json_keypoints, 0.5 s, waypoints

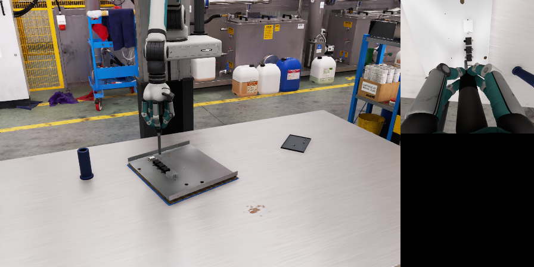R 570 -226 174, 8 -4 -100, -69 -72 -3, 21, tips 0 -20 146, 17 -10 146, 14 11 146, -6 17 145, -18 -1 145. Base. Camera 1704 -528 650, -85 35 -40, 38 93 0
{"arm": {"points": [560.2, -220.8, 293.1, 584.2, -210.8, 174.1, 555.6, -240.7, 173.1], "thumb": [0.0, -20.0, 146.1], "index": [17.3, -9.5, 146.0], "middle": [14.1, 11.3, 145.8], "ring": [-5.9, 17.0, 144.6], "little": [-18.4, -0.7, 144.5]}, "base": [0.0, 0.0, 0.000]}

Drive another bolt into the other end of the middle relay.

{"arm": {"points": [563.4, -231.8, 291.0, 588.7, -220.4, 172.1, 557.4, -253.1, 170.9], "thumb": [0.0, 12.9, 121.2], "index": [-23.7, 9.1, 107.0], "middle": [-14.9, -20.7, 106.8], "ring": [13.2, -19.0, 107.6], "little": [22.7, 4.1, 109.4]}, "base": [0.0, -0.2, 0.000]}
